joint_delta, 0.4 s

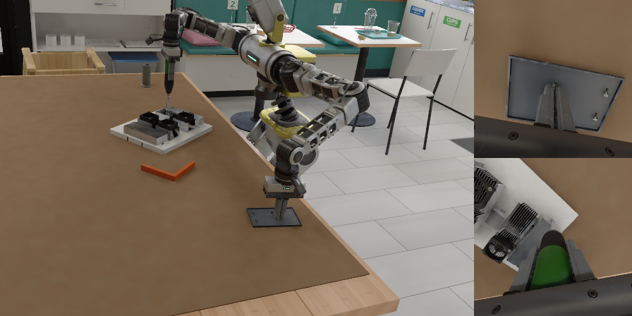R joints 103 52 -88 117 -77 97 -113, 377 -190 187, 1 0 -100, 0 -100 0, 37. L joints 57 103 -82 88 -81 66 61, 260 608 15, 0 0 -100, 97 -22 0, 1. Torso joints 317. Base. Camera 946 1704 818, -39 -81 -44, -92 38 11

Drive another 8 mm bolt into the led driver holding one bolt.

R493503497503493493498463 L500500501500500501500501 B500500500
